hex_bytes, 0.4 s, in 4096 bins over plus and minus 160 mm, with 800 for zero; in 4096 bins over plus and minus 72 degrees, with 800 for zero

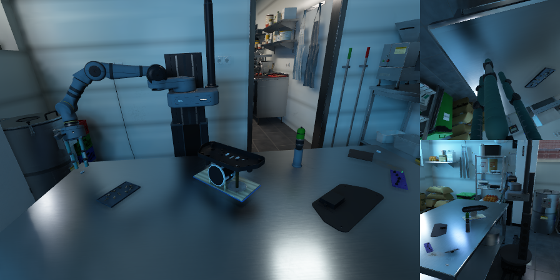R -676 470 913, 17 95 -27, 84 1 54, 44. Base. Camera 512, -2 37 93, 100 5 0

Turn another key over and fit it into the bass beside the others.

8057C77FD8529C89F5A7B800800800
